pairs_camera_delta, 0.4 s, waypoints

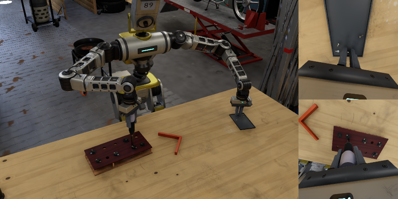R -84 111 1352, 2 85 53, -57 45 -69, 34. L 541 90 1723, 0 83 55, -100 -1 1, 10. Base. Camera 1794, 0 -84 -55

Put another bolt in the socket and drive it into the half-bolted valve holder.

R: position x=-1 y=-3 z=+1 rotation rx=-0.1 ry=+0.0 rz=+0.0 grip=-34 | L: position x=-1 y=-3 z=+0 rotation rx=-0.2 ry=+0.1 rz=-0.1 | base forward=+0 left=+0 turn_left=+0.0
